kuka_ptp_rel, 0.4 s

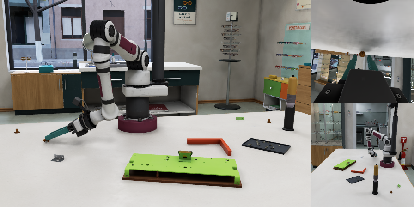R joints 34 62 131 -133 83 -10, 128 -347 24, -31 -86 -41, 94 -34 0, 32. Camera 1318 -231 385, -95 22 -20, 23 97 1

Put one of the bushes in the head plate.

PTP_REL {A1 1.39, A2 1.60, A3 -0.97, A4 -2.17, A5 0.87, A6 0.01}
